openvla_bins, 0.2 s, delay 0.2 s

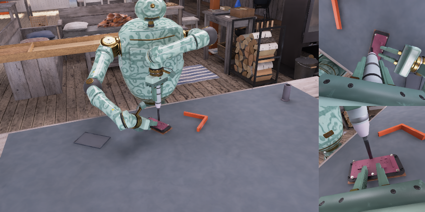R -34 83 1366, 59 9 80, 77 26 -59, 23. L -8 -43 1339, 4 88 47, -65 38 -66, 31. Base. Camera 1503, -5 -88 -47

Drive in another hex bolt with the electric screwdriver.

128 128 128 128 128 128 54 128 128 128 128 128 128 50 128 128 128
